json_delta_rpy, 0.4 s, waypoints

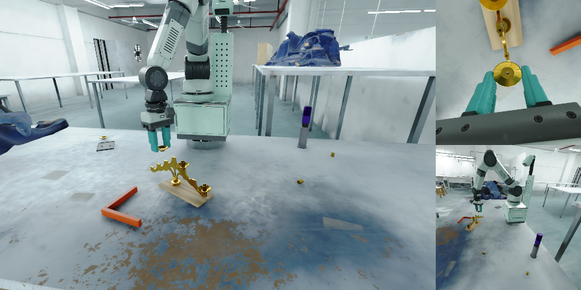R 397 -67 136, 0 0 -100, 87 -49 -1, 41. Camera 1032 231 401, -92 -14 -36, -15 99 0

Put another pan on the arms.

{"arm": {"position": {"x": 2.3, "y": 2.6, "z": -5.0}, "rotation": {"roll": 0.0, "pitch": -0.1, "yaw": -0.2}, "grip": 0.40}}
